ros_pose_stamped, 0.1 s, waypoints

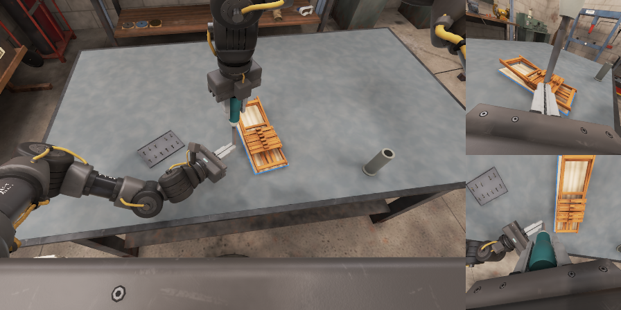R 509 -5 259, 1 0 -100, 50 -87 0, 35. L 504 6 96, 70 -69 -19, -71 -71 1, 2. Base. Head 0 58. Camera 120 0 670, 53 0 -85, 0 -100 0
right_pose: {position: {x: 0.5094, y: -0.0045, z: 0.2595}, orientation: {x: 0.966, y: 0.258, z: 0.003, w: 0.000}}
right_gripper: {position: 0.0346}
left_pose: {position: {x: 0.5036, y: 0.0061, z: 0.0960}, orientation: {x: 0.713, y: -0.292, z: 0.589, w: 0.245}}
left_gripper: {position: 0.0017}
base: {forward: 0.0000, left: 0.0000, turn_left: 0.000}
head: {pan: -0.002, tilt: 1.012}

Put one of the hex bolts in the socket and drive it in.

right_pose: {position: {x: 0.5091, y: -0.0041, z: 0.2587}, orientation: {x: 0.966, y: 0.258, z: 0.001, w: -0.001}}
right_gripper: {position: 0.0000}
left_pose: {position: {x: 0.5038, y: 0.0030, z: 0.0975}, orientation: {x: 0.711, y: -0.292, z: 0.590, w: 0.246}}
left_gripper: {position: 0.0000}
head: {pan: -0.008, tilt: 1.014}
